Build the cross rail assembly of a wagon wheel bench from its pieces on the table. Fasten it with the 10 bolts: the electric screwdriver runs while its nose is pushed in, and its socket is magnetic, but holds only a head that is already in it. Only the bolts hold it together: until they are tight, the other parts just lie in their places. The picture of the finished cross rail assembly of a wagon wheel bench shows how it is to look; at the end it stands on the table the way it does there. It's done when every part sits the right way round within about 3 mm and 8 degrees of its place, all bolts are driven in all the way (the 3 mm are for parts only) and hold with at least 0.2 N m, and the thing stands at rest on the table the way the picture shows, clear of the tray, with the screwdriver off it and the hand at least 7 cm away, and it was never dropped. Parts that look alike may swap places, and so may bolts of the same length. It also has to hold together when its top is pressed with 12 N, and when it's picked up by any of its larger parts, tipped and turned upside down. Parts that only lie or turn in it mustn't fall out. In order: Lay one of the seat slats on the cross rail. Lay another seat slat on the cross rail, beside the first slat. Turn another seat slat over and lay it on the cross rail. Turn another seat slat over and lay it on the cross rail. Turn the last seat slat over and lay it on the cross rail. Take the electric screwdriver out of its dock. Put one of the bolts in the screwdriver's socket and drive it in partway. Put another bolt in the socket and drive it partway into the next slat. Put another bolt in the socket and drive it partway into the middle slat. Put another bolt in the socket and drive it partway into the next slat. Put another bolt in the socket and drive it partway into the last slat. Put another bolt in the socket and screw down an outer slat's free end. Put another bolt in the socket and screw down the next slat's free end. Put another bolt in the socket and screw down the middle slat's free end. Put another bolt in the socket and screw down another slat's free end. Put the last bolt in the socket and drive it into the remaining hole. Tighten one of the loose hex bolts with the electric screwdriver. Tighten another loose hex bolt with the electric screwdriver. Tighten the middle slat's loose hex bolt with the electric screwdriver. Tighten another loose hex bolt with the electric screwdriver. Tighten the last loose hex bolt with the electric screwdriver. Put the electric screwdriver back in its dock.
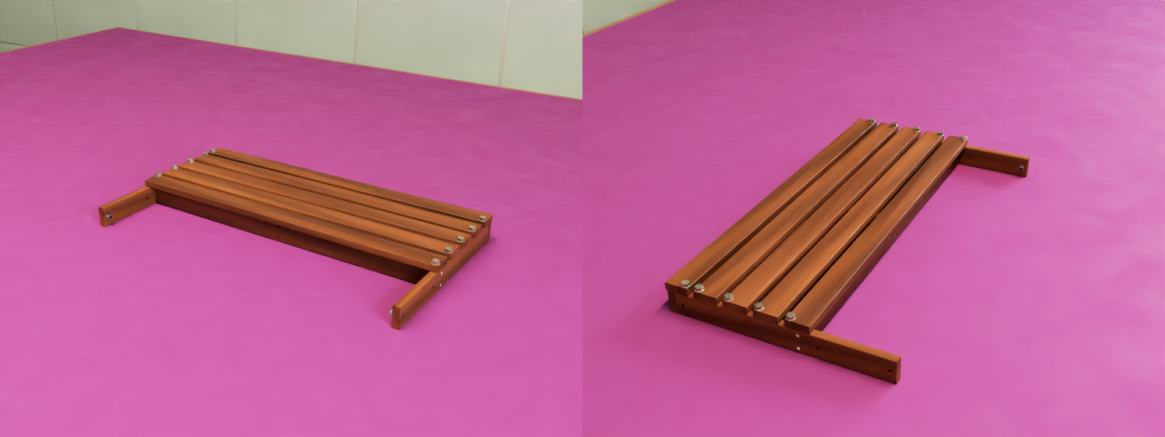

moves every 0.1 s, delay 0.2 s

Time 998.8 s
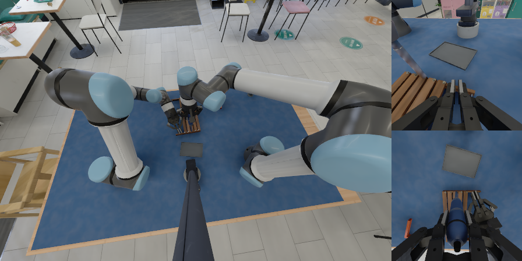C565 R490660347500600500402500482030 L471703345543552426411508454005

hold
hold
hold
R500504500
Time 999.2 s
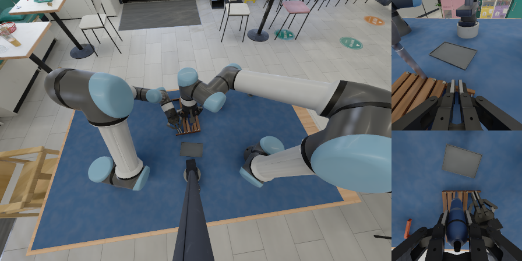C565 R490660346500600500402500482030 L471703345543552426411508454005

hold
hold
hold
hold
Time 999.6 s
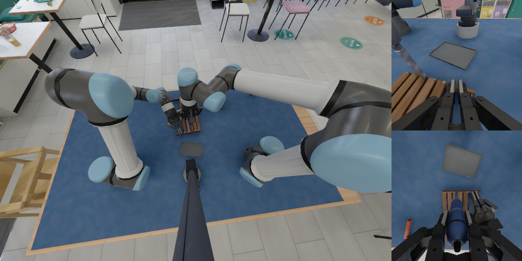C565 R490660346500600500402500482030 L471703345543552426411508454005

hold
hold
hold
hold
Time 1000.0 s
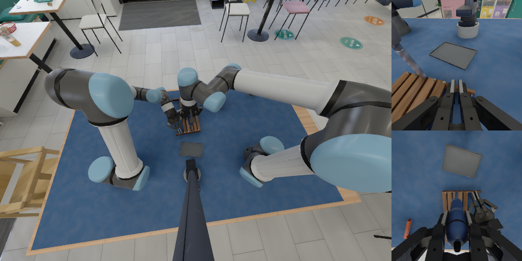C565 R490660346500600500402500482030 L471703345543552426411508454005

hold
hold
R500504500
hold
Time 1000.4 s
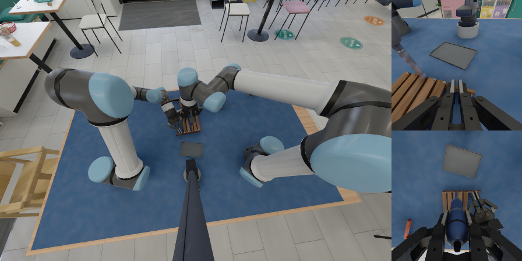C565 R490660346500600500402500482030 L471703345543552426411508454005

hold
hold
hold
hold
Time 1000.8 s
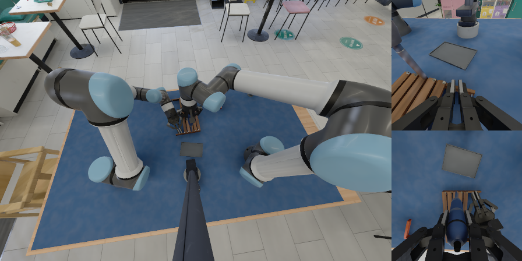C565 R490660347500600500402500482030 L471703345543552426411508454005

hold
hold
hold
hold
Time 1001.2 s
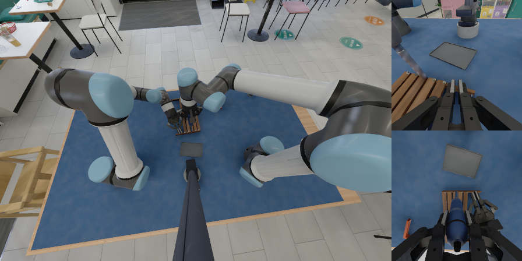C565 R490661347500600500402500482030 L471703345543552426411508454005

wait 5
R500499499
R501494499
R502490500
R503485501
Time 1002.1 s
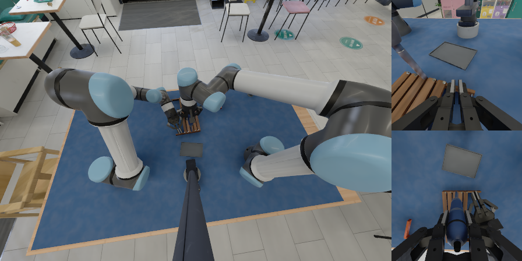C565 R490660346500600500402500482030 L471703345543552426411508454005

R508489503
R513496504
R512500503
R509500502
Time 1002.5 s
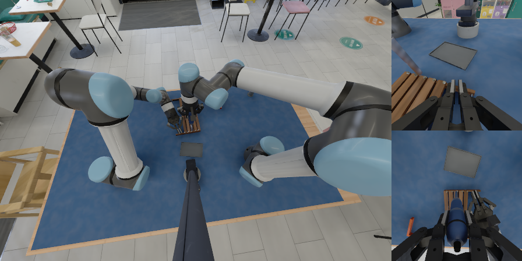C565 R493656347500600500402500482030 L471703345543552426411508454005

hold
hold
R500499500
hold
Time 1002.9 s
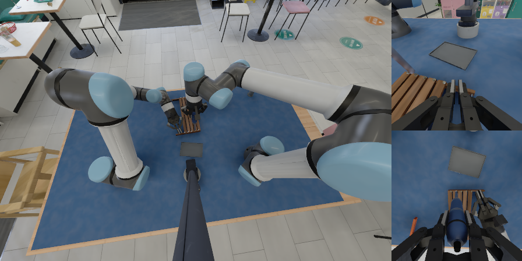C565 R496656348500600500402500482030 L471703345543552426411508454005

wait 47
R500501500
R501502500
R501503500
R500503499
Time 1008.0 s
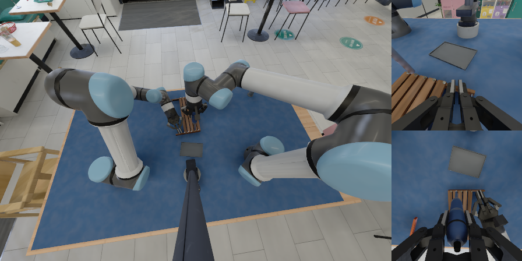C565 R496657348500600500402500482030 L471703345543552426411508454005

R500503499
R500502499
hold
hold
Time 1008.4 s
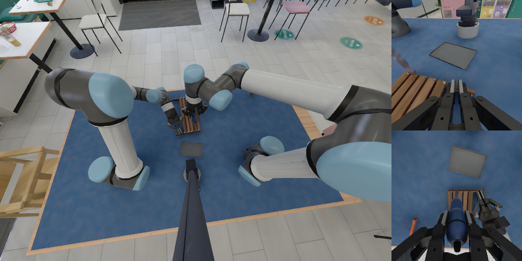C565 R496658347500600500402500482030 L471703345543552426411508454005

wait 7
R500500500
R500502500
R500503500
R500503500
R500505500
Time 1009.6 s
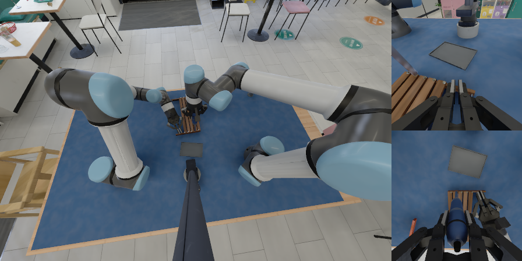C565 R496659347500600500402500482030 L471703345543552426411508454005

R500506500
R500505500
R501505500
R501505499
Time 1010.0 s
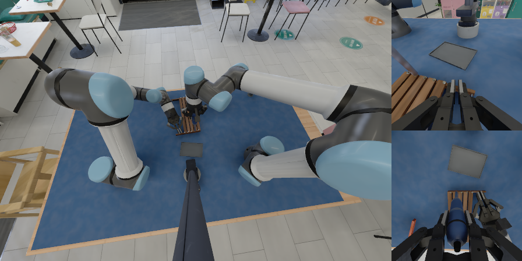C565 R496659348500600500402500482030 L471703345543552426411508454005

R500505499
hold
hold
hold
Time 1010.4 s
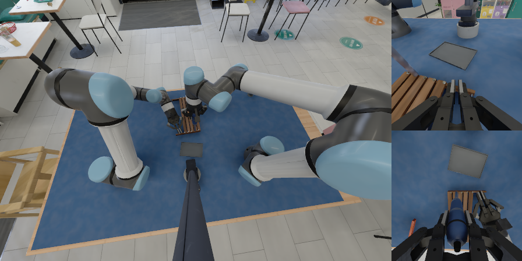C565 R496660348500600500402500482030 L471703345543552426411508454005

hold
R501504500
hold
hold
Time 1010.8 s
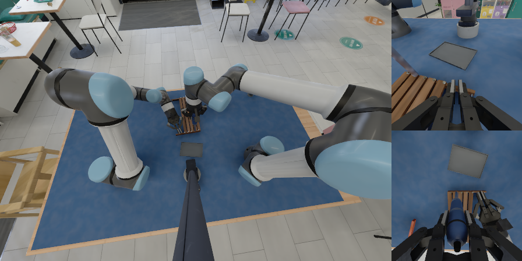C565 R496660348500600500402500482030 L471703345543552426411508454005

hold
hold
hold
hold
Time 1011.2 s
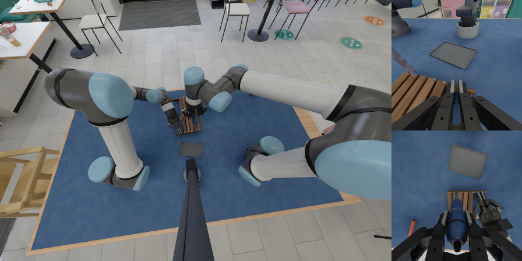C565 R496660348500600500402500482030 L471703345543552426411508454005

R500504499
hold
hold
hold
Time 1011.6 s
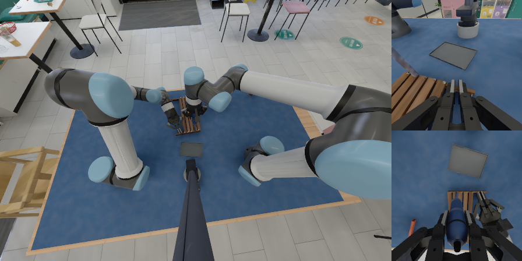C565 R496660348500600500402500482030 L471703345543552426411508454005

hold
hold
hold
R501504500
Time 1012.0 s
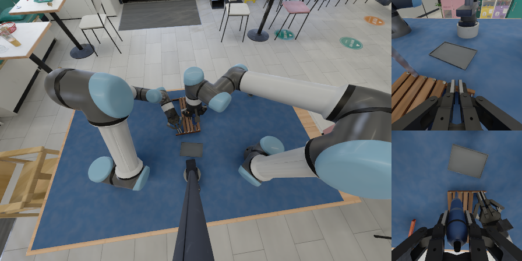C565 R496660347500600500402500482030 L471703345543552426411508454005

hold
hold
hold
hold
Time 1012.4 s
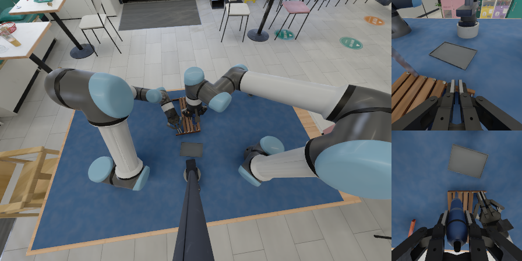C565 R496661348500600500402500482030 L471703345543552426411508454005

hold
hold
hold
hold
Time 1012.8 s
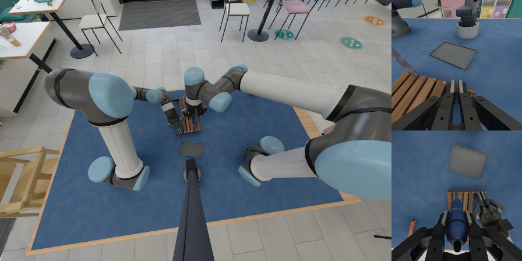C565 R496661348500600500402500482030 L471703345543552426411508454005

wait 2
R500501500
R500496499
R501492499
R502487500
R506487502
R512493503
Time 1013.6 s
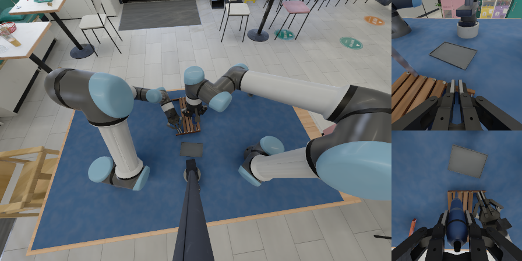C565 R497658347500600500402500482030 L471703345543552426411508454005

R514499503
R511500502
R506499501
hold
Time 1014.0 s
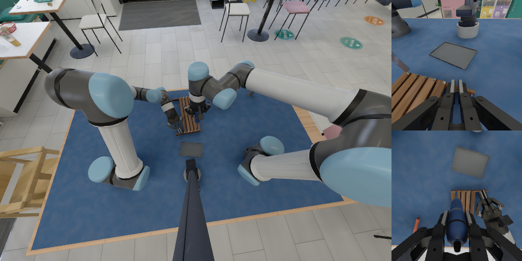C565 R501656348500600500402500482030 L471703345543552426411508454005

hold
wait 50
R500500500
R501502500
R500503500
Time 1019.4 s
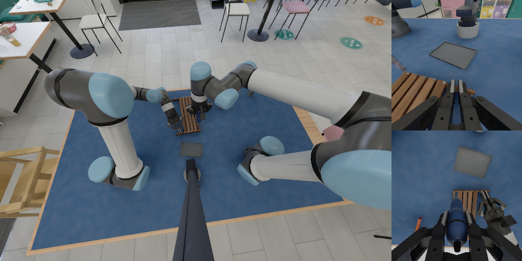C565 R502656349500600500402500482030 L471703345543552426411508454005

R500503500
R500503500
hold
hold
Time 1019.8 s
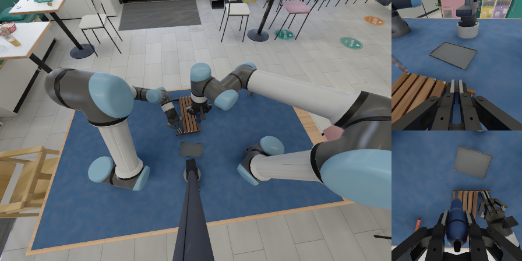C565 R502658348500600500402500482030 L471703345543552426411508454005

hold
hold
R500500500
hold
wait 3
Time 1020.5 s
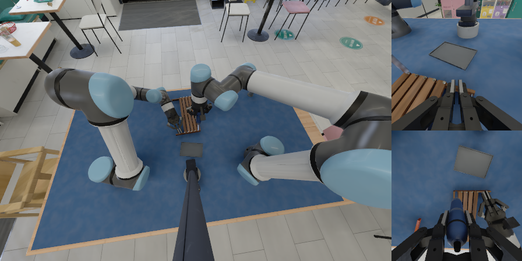C565 R502658348500600500402500482030 L471703345543552426411508454005

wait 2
R500501500
R500503500
R500504500
R500504500
R500505500
R500505500
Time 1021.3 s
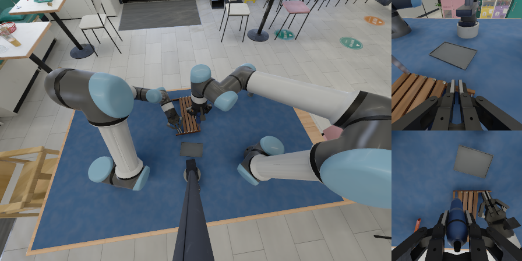C565 R502659349500600500402500482030 L471703345543552426411508454005

R501505500
R501505500
hold
R500504500
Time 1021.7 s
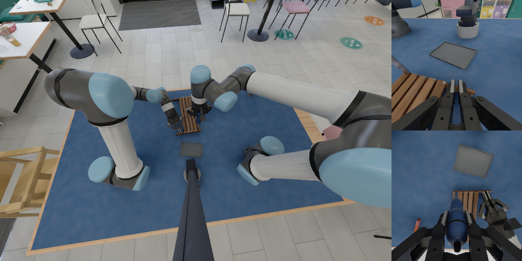C565 R502660349500600500402500482030 L471703345543552426411508454005

hold
hold
hold
hold
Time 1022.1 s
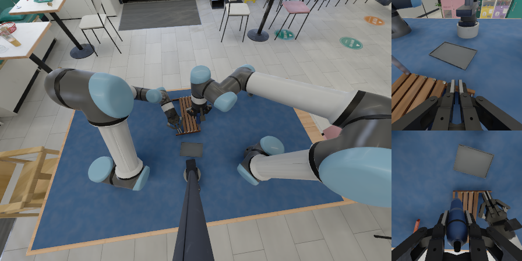C565 R502660349500600500402500482030 L471703345543552426411508454005

hold
R501504499
hold
hold
